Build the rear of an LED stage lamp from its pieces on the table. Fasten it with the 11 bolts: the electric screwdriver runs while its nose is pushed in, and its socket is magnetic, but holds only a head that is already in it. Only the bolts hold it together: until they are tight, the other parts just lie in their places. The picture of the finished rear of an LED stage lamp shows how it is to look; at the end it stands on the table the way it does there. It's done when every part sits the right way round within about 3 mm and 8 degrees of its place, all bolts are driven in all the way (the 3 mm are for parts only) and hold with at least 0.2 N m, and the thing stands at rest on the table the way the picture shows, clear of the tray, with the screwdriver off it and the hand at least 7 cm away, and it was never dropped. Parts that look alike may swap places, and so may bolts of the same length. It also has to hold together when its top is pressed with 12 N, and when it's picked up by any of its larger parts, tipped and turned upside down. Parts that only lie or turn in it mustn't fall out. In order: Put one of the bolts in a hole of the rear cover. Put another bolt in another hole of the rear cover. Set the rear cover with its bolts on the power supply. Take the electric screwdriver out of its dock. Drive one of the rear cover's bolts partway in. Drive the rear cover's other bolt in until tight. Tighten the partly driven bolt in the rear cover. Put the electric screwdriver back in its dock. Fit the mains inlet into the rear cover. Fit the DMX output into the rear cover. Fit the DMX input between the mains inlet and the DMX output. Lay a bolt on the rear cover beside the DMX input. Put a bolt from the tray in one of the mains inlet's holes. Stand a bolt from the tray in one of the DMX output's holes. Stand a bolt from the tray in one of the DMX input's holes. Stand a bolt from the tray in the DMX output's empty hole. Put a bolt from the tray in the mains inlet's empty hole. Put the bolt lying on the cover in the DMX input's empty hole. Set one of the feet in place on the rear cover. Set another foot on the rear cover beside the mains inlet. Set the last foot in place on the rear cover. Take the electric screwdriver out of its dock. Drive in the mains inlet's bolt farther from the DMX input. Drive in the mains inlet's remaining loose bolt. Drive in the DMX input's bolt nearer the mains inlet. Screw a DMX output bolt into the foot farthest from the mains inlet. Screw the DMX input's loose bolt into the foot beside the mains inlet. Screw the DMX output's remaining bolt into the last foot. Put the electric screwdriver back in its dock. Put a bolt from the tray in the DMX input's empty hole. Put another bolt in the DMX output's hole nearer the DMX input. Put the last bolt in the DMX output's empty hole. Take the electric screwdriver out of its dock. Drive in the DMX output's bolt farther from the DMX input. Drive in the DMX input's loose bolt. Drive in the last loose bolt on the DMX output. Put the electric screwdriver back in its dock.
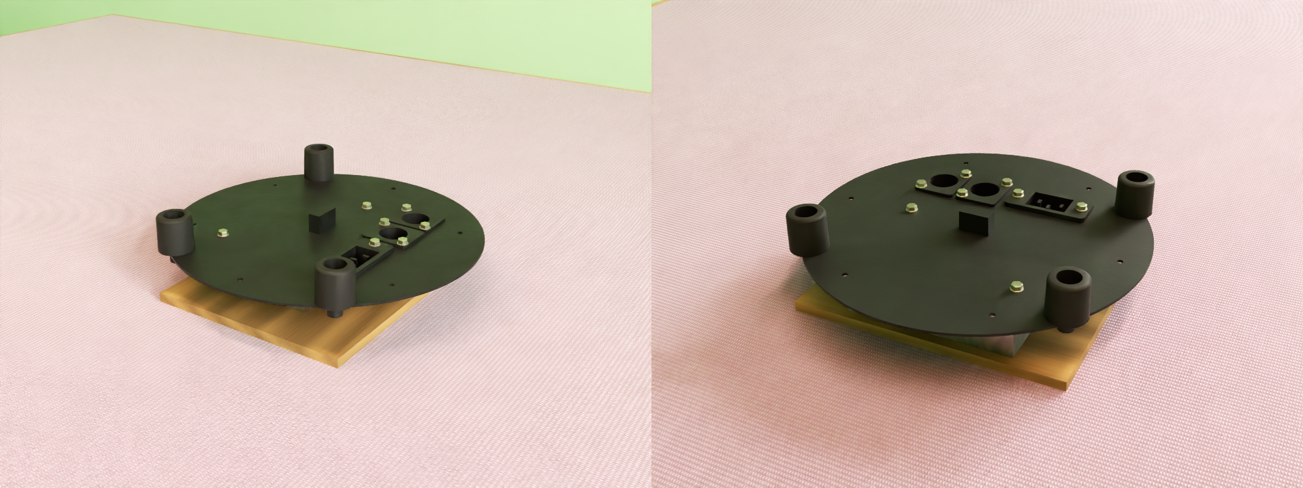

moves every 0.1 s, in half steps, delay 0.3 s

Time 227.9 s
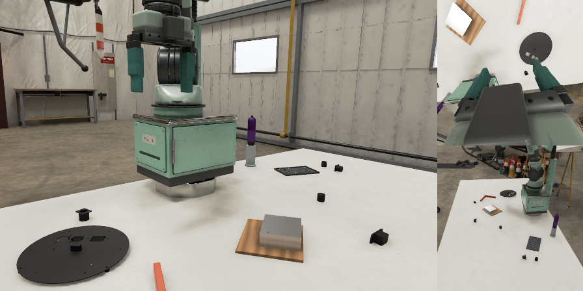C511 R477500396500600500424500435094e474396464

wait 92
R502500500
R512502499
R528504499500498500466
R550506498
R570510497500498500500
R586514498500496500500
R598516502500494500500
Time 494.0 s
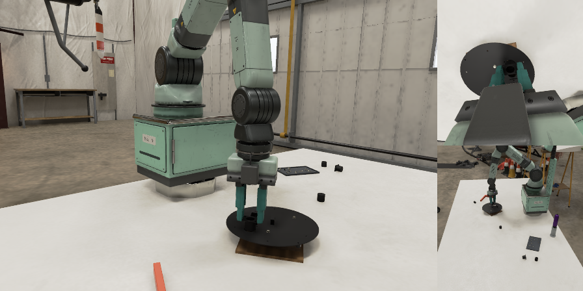C511 R520565402499600500403499526031e508429425

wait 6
R500504500
R500506500
hold
hold
hold
hold
R500506498
hold
R498506502
hold
hold
R500506504
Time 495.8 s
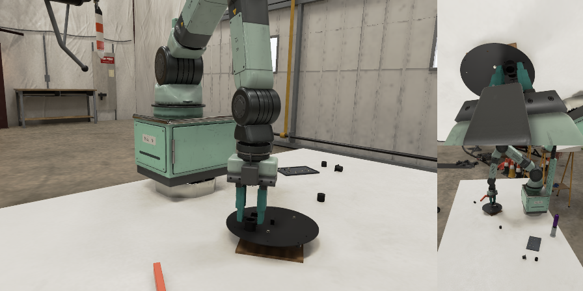C511 R520565402499600500403499526031e508429425

R502506504
hold
R502506500
hold
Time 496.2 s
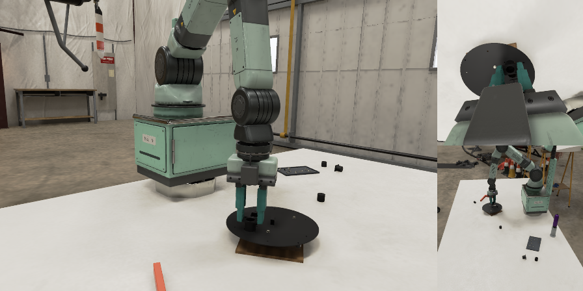C511 R520565402500600499403500526031e509429425

R502506498
hold
R500504498
R498506498
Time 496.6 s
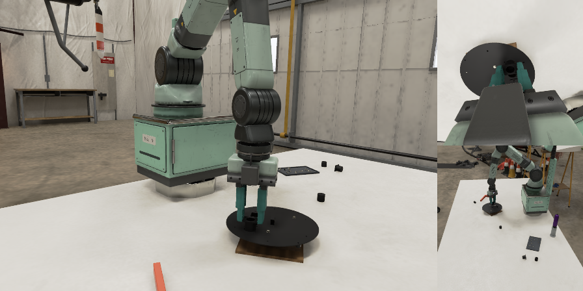C511 R520565402499600500403499526031e509429425

R496506498
R494506500
R494506502
R494506504
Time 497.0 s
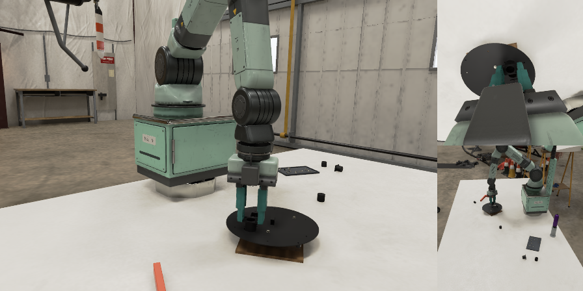C511 R520565402500600500403500526031e508429425

hold
R498504506
R500506508
R502506508
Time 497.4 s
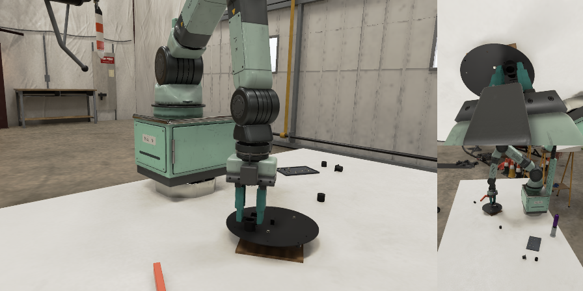C511 R520565402500600499403500526031e508429425

R502506504
R500504504
R498504504
R498504502
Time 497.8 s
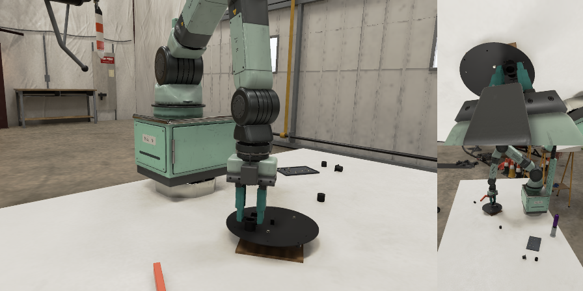C511 R520566402500600499403500526031e509429425

R500506502
R500506502500500500500
R500506500
R500506500
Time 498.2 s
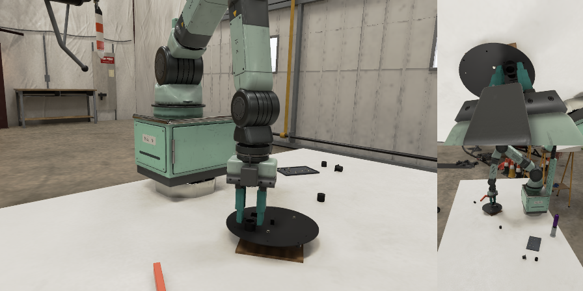C511 R520566402500600499403500526031e509430424

R500506500498500500500
R500506500
R500506500
R500506500
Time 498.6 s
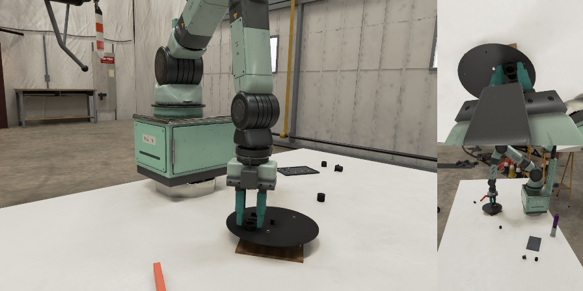C511 R520568402500600499403500526031e509431424

R500506500
R500506500
R500506500
R500506500
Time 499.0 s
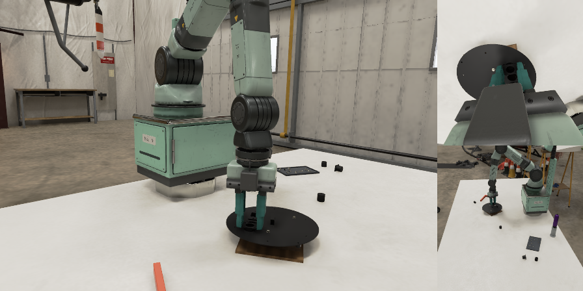C511 R520569402500600498403500526031e510432424

R500504500
R500504500
R500506500
R500508500
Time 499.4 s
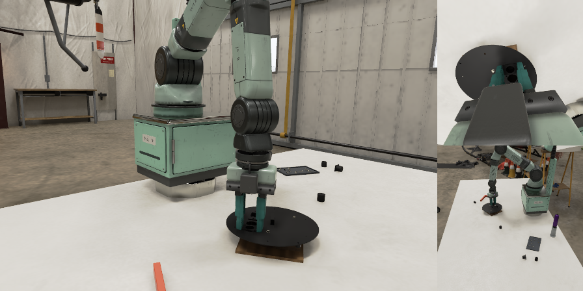C511 R520570402500600498403500526031e510433423

R500508500500500500500
hold
R500506500502498500500
hold
R500506502502500500500
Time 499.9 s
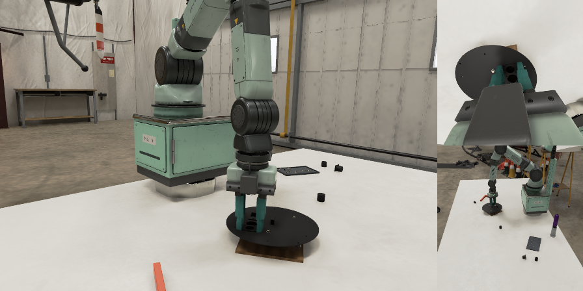C511 R520570402500600499403500525031e510433423

R500500500500500500500
hold
hold
hold
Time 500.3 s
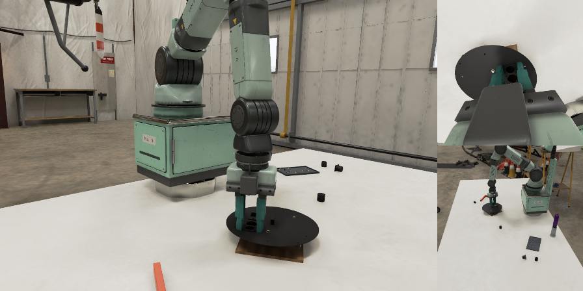C511 R520570402500600500403500525031e509433422

hold
hold
hold
R500500500500500500515
R500500500500500500507
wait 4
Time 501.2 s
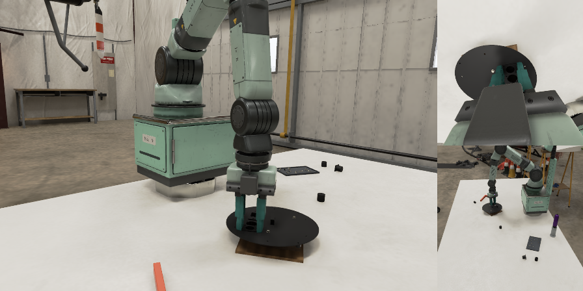C511 R520570402500600500403500525038e509433422

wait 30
R500496500
R502490502
R506484508500498500531
R513478521500494500500
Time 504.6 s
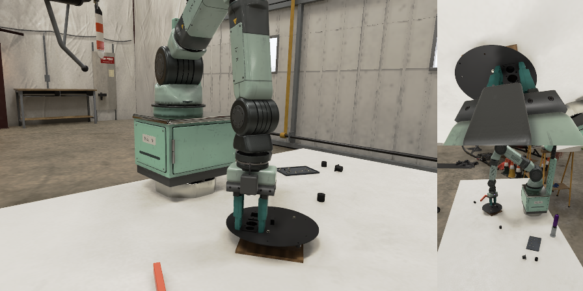C511 R520569402500600500403500525038e509433422

R524474539500492502500
R537474556500488502500
R547480570500484502500
R554484580498482502500
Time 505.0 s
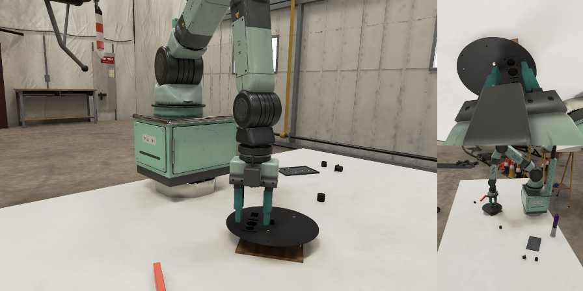C511 R524565408499600500402499520068e511428427

R556486584498482502500
R554488584498480502500
R554490586498480502500
R556492586496482502500
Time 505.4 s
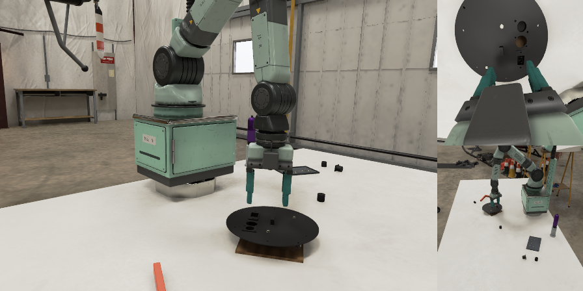C511 R534561423498600498400498509069e522424441

R556494586496482504500
R556494586496482502500
R556494586494482502500
R556494586494482502500
